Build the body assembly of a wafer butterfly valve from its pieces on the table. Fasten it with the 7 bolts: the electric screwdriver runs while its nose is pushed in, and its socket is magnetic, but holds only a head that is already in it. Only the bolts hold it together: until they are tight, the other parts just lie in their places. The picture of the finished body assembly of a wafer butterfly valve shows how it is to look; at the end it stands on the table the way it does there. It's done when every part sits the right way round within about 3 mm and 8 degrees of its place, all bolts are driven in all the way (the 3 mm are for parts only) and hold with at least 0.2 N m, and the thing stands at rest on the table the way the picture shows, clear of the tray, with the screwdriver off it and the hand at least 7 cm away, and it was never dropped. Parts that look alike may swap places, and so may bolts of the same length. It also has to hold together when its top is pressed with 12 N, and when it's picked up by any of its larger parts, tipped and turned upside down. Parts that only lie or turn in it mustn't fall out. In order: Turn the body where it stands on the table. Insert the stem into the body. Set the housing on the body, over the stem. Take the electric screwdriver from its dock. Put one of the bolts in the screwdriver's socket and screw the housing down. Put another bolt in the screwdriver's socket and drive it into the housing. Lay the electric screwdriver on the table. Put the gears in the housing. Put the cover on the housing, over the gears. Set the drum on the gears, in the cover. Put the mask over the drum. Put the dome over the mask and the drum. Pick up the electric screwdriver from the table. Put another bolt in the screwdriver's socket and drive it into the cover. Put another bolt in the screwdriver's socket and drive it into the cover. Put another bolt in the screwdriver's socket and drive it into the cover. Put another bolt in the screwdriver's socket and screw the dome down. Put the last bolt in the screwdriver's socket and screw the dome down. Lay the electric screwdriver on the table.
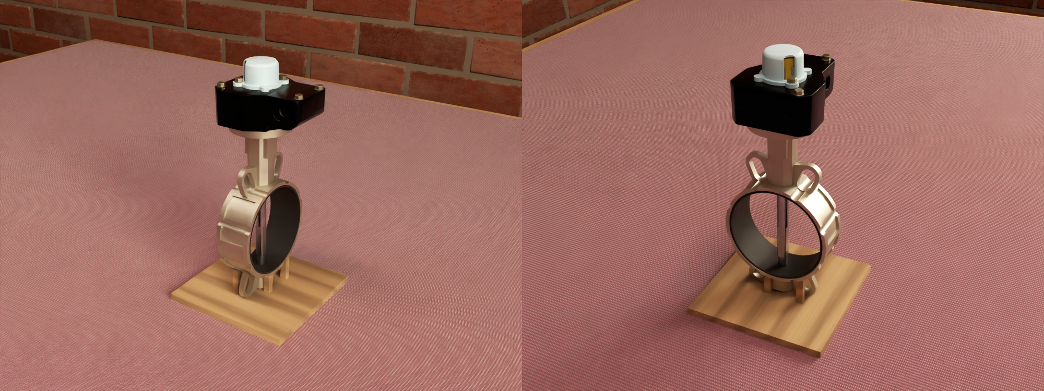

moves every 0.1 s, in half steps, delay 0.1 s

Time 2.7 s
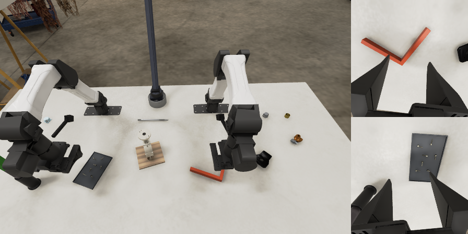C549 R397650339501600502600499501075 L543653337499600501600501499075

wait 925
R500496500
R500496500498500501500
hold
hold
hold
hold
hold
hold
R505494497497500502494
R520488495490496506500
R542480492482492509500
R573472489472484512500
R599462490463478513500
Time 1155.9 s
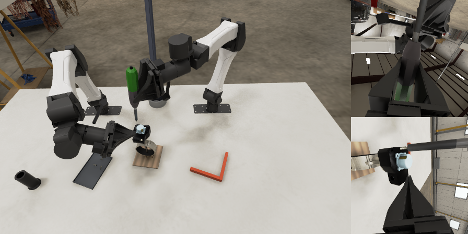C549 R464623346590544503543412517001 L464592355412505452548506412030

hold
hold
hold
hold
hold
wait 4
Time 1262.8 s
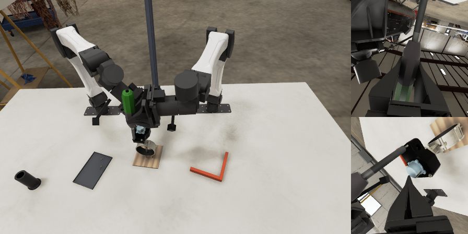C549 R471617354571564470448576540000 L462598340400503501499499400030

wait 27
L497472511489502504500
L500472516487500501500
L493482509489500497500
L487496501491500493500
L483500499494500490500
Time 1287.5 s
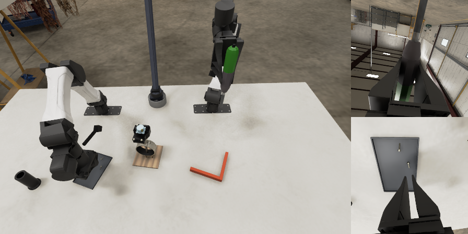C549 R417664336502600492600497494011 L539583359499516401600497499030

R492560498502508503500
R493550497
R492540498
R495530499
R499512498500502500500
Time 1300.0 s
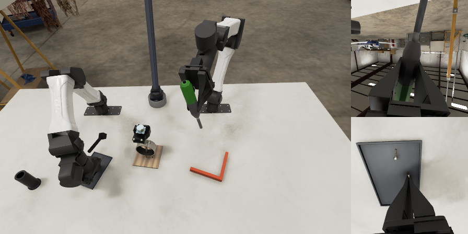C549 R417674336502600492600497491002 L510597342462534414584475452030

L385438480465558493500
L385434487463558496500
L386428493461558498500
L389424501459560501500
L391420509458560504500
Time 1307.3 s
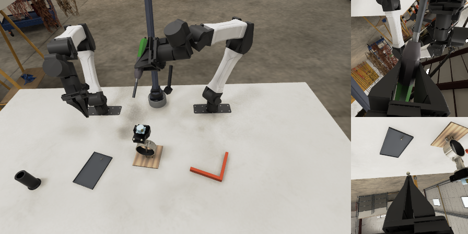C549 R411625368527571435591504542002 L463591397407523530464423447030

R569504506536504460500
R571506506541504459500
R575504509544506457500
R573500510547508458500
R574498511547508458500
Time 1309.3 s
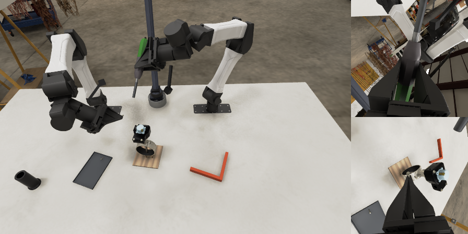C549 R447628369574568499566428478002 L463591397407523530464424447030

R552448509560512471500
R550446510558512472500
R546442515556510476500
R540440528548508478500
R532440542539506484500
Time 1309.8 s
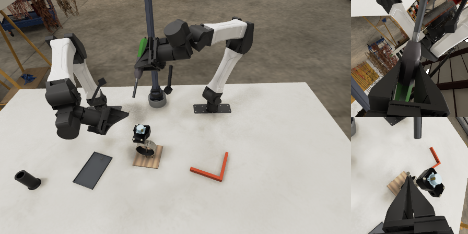C549 R455623369582556512554430453002 L463591397407523530464424447030

R525444546530504487500
R518448545
R511454545
R507462540
R505474532509500495500
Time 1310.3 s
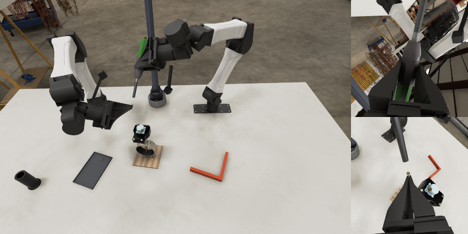C549 R459616374585549516549434443002 L463591397407523530464424447030

hold
R501492513503500498500
R499496503499500498500
R500496500
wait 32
R502492508501496497500
R505488516501494495500
R506484518501492495500
R506478515499492494500
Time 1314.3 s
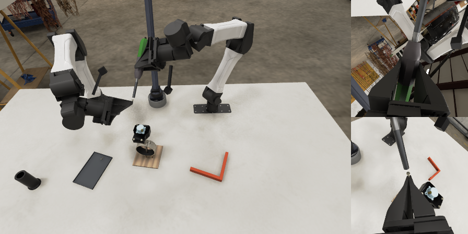C549 R459614376586549516548434442002 L463591397407523530464424447030

R506476515
R507476512
R507476512499494494500
R507476512
R505476513500494493500
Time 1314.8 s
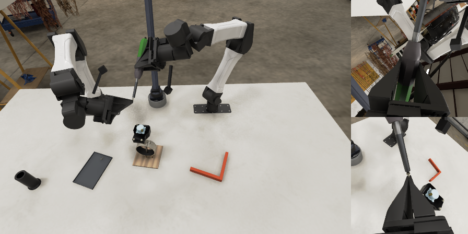C549 R459613377586548518549435442002 L463591397407523530464424447030

R505472513499494491500
hold
hold
hold
hold
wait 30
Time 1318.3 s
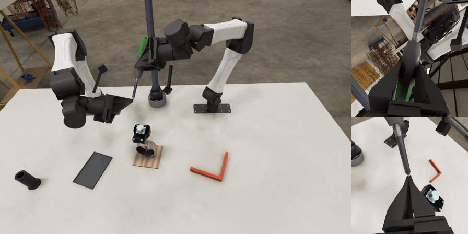C549 R459613377586548519549435442002 L463591398408523531464423447030

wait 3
R505480509500496493500 L501456513490506518500
R504490507504498495500 L498456501489502516500
R504496507505500497500 L498458492488498514500
R507492512507498496500 L496464486488496514500
R509490515508496493500 L497466483488494512500
L496468486
R510490517506496494500 L496468486
R508490516503498498500
R508490516500502500500
R506490515498504504500
R505490516495508508500
R505486516492510510500
R503484517492510510500
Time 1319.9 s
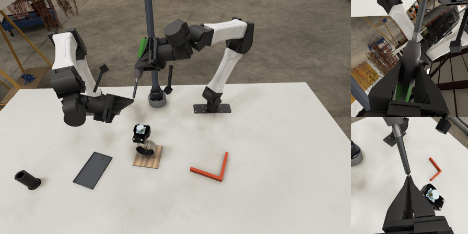C549 R460612377585551516549436441002 L463591397407523530464423447030

R504484519492508507500
R504482519496506505500
R503482521498504501500
R504482523501500497500 L496468486488494512500
R505478527502498492500 L496474481489492509500
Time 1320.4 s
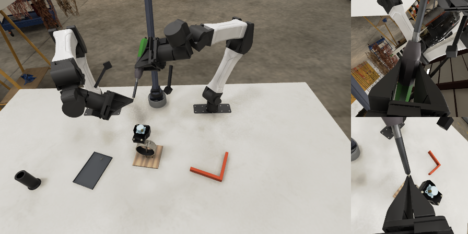C549 R460612377582557508550436442002 L463591397407523530464423447030

R507474531504494491500 L496478477491490508500
R506472534504492488500 L495482475490490506500
R507472535 L495484473492488507500
L494484474493484511500
R507472535 L494484474495480515500
L495482475497478518500
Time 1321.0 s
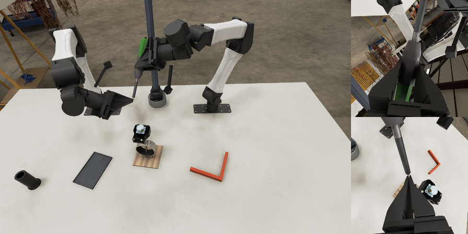C549 R460612377582557507550436442002 L463591397407523529464424446030

L495482475498476520500
L494480474499472522500
L495480473501470525500
L495480473502468527500
L497478472505468527500
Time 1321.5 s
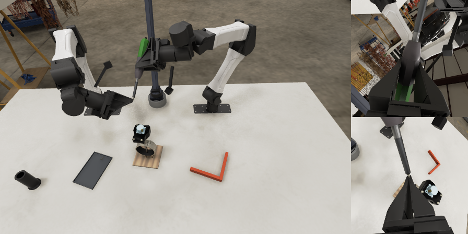C549 R460612377582557507550436442002 L463591397404515523474422443030

L498478473507468528500
L500478472507468528500
L501478474509468530500
L502480473509468530500
L503480475509468530500
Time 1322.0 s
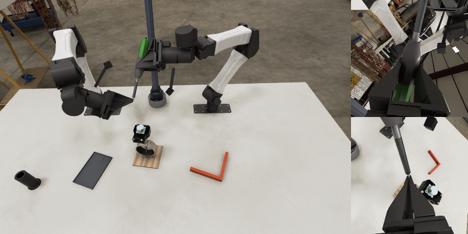C549 R460612377582557507550436442002 L463591397401503513489422438030

L503480475510468529500
L506480475509470527500
L507480477509472527500
L508480479508474525500
R505474532 L509478480507476524500
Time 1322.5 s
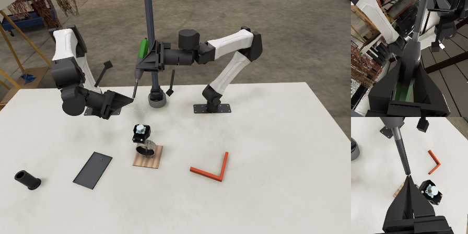C549 R460612377582557507550436442002 L463591397400492503504425434030

R504480526504496491500 L509466488503482524500
R502486520501498495500 L510454494500488523500
R501492513501500497500 L512440500495494526500
R501496509499500498504 L514432503493498527500
R501498506498500501500
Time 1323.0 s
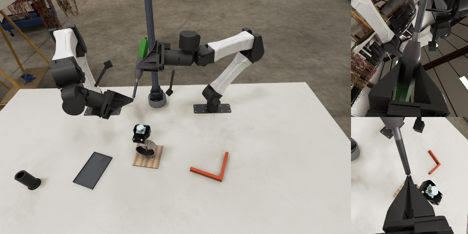C549 R459612378582557507550436442001 L463590397401487499510427433030

L514434503
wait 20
R501498506497500499500
hold
hold
hold
hold
hold
hold
hold
hold
hold
hold
hold
hold
hold
hold
hold
hold
hold
hold
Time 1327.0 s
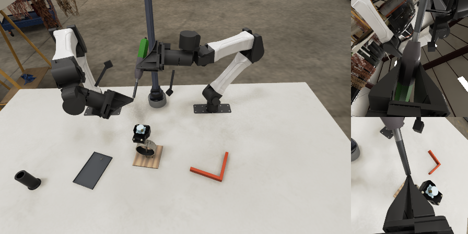C549 R460612378582557507550436442001 L463590396401487498511428432030

hold
R500498507497500499490
hold
hold
hold
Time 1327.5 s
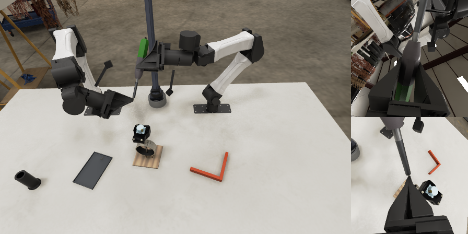C549 R460612378582557507550436442000 L463590396401487498511428432030

hold
hold
hold
hold
hold
hold
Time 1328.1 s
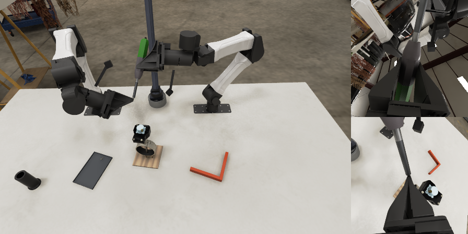C549 R460612378582557507550436442000 L463590396401487498511428432030

hold
hold
hold
hold
hold
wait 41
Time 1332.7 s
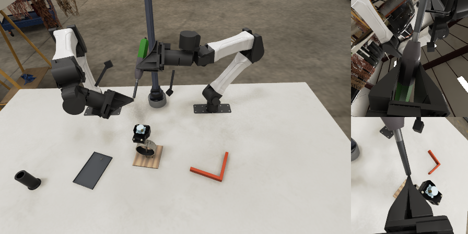C549 R460612378582557507550436442000 L463590396401487497511428432030

hold
hold
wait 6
R500496507499498498514
hold
R499494503501498497500
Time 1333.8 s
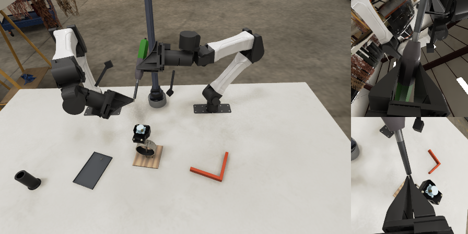C549 R460612378581558506550436442012 L463590396401487497511428431030

hold
R500496500
R490494494
R477492486500498496500
R466494474
R457498463
R460500464499498498500
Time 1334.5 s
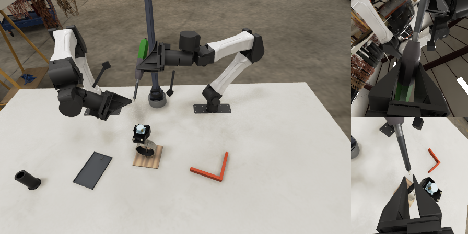C549 R456612375581558505549436441014 L463590396401487497511428431030

R466502471
R474500480501494497500
R482496485
hold
R494492494
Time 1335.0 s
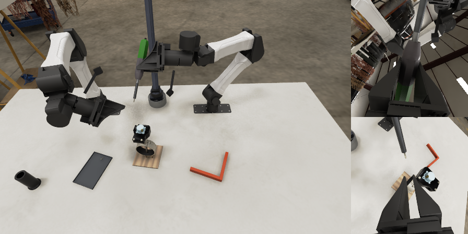C549 R451614370581559506550436441014 L463590396401487497511428431030

hold
hold
hold
hold
hold
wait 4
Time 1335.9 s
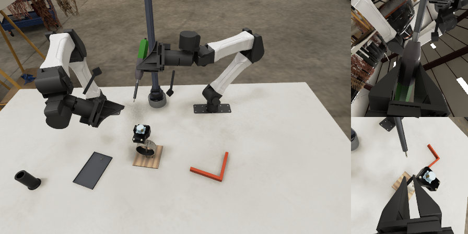C549 R451615370581559507551436442014 L463591396401487497511428431030

hold
hold
hold
hold
hold
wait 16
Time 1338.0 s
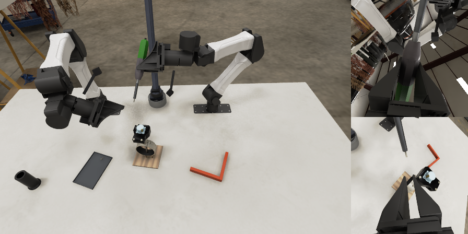C549 R451615370581559507551436442014 L463591396401487497511428431030

hold
hold
hold
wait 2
R499490494500500496495
R504494491496496500500 L512422493493498523500
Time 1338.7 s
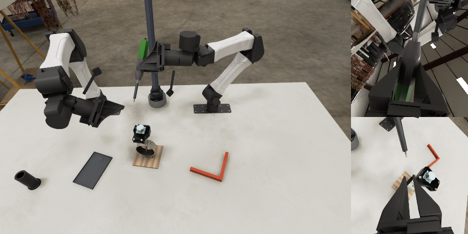C549 R451615370581559507551436442014 L463591396401487497511428431030

R509500488490490506497 L510412473501490521500
R515498475479482508500 L506402448511484519500
R520494460469476507500 L501390423520478518500
R525492448462470506500 L498380408527474519500
R527494440456466505500 L497382402530472519500
